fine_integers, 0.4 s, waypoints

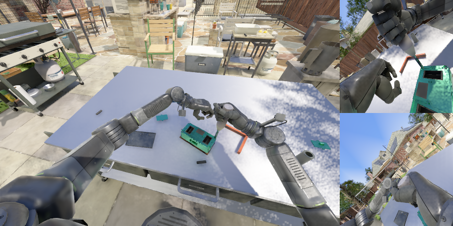R 483 -51 247, -27 96 6, 95 26 16, 0, tips 37 64 103, 20 35 72, 6 33 72, -9 28 69, -21 27 68. L 576 -53 107, 7 -33 -94, -25 91 -34, 1, tips 18 -35 106, 19 -59 108, 7 -43 74, -10 -40 66, -22 -39 60. Base. Head 14 42. Camera 106 19 597, 68 17 -71, 23 -97 -2
48345,-5142,24747,-8804,-13741,-11454,0,3701,6429,10277,1964,3482,7205,559,3312,7204,-872,2832,6888,-2080,2748,6812,57558,-5286,10679,-4019,30406,-5296,62,1757,-3538,10647,1865,-5885,10756,656,-4316,7406,-1023,-4004,6592,-2157,-3892,5977,0,0,0,2360,7286

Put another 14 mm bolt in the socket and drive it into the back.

48505,-5079,24740,-8827,-13778,-11438,0,3424,7411,9655,2130,4372,5226,519,4302,5625,-1054,4016,5139,-2290,4048,4539,57556,-5314,10712,-4017,30401,-5296,62,1763,-3543,10647,1862,-5892,10762,653,-4332,7329,-1023,-4003,6600,-2143,-3894,5986,13,-13,-2,2362,7287
